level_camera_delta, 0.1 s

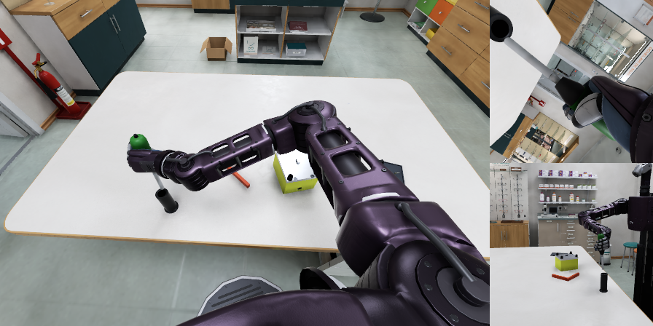R -268 406 341, -42 22 88, -90 3 -43, 0, tips 14 36 100, 18 40 104, 4 30 101, -10 38 102, -24 40 91. Base. Head -18 54. Camera 1417, 0 81 59, 100 0 0

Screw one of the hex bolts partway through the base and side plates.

R524504525494509496500t502524488i496472481m501495496r500501500l500498499 B500500500
